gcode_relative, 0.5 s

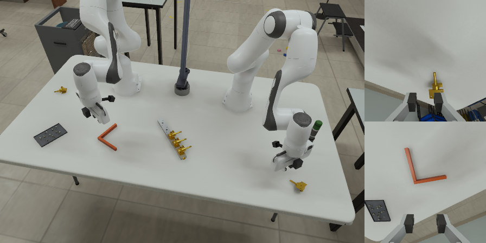R 510 -320 191, 0 0 -100, 57 82 0, 34. L 547 591 96, 10 9 -99, -60 80 2, 26. Camera 1295 226 1075, -69 -12 -72, -19 98 2

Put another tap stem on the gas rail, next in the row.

T1 G91 G1 X0.0 Y0.1 Z0.0
T2 G91 G1 X11.4 Y39.2 Z-34.3 A-0.5 B-0.7 C5.7 S26.4
